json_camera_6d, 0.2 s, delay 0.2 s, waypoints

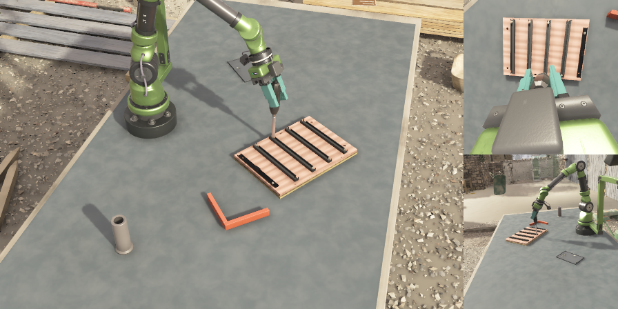R 136 -162 1734, 38 85 35, -64 52 -57, 34. Camera 1203, -2 -75 -66
{"arm": {"position": [0.136, -0.162, 1.734], "rotation": [0.672, 0.007, -0.740, -0.636, 0.519, -0.572], "gripper": 0.034}}

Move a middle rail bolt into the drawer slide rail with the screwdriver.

{"arm": {"position": [0.137, -0.160, 1.734], "rotation": [0.660, 0.015, -0.751, -0.649, 0.513, -0.561], "gripper": 0.000}}
